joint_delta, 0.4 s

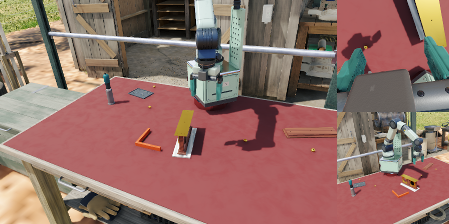R joints -53 29 15 101 -9 51 26, 211 402 285, 0 -1 -100, 72 -70 1, 94. Camera 602 1271 760, -22 -84 -50, -95 29 -7

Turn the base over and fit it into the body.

R438547559530434436397500
